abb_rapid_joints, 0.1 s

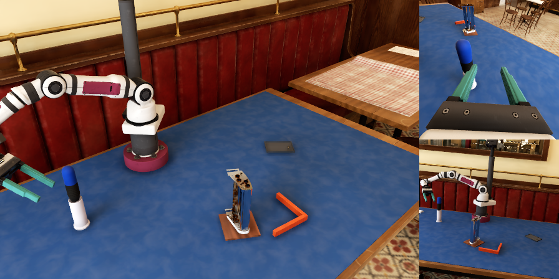R joints 134 64 53 0 132 -3, -165 -423 181, 88 -13 -45, -13 -99 4, 55. Camera 354 -1134 804, -8 85 -52, 100 9 0
MoveAbsJ [134.1,64.2,53.4,0.4,132.0,-2.6], vmax, fine, tool0;
g_MoveTo 55.4;

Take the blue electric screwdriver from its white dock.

MoveAbsJ [139.3,60.3,63.8,-1.1,129.8,-6.8], vmax, fine, tool0;
